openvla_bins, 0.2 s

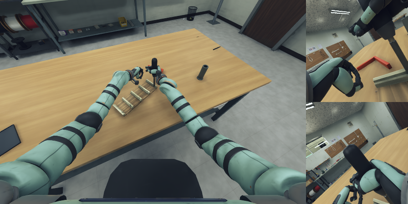R -35 -207 647, -89 -31 34, 45 -72 53, 0, tips 12 37 99, 19 35 103, 3 25 97. L -77 -186 753, 38 22 90, -25 96 -13, 0, tips 15 -35 90, 16 -44 91, 5 -36 58. Base. Head 0 48. Camera 579, 0 -55 -83

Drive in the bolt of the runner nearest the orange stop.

127 127 124 130 129 127 0 128 128 128 128 128 128 128 128 128 128 128 128 128 128 128 0 128 128 128 128 128 128 128 128 128 128 128 128 128 128
